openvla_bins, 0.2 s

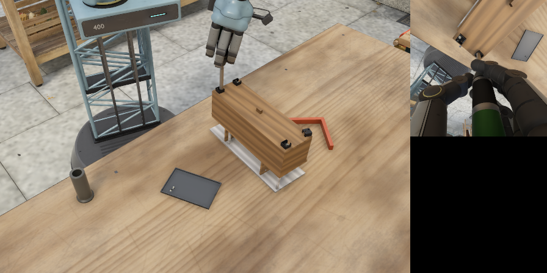R 45 -225 1071, -20 71 67, -22 64 -74, 21, tips 0 -19 176, 30 -5 174, 0 25 179, -30 -7 174. Base. Camera 1638, 0 -71 -71

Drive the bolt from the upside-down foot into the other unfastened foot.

128 128 128 128 128 128 10 128 128 128 128 128 128 128 128 128 128 128 128 128 128 128
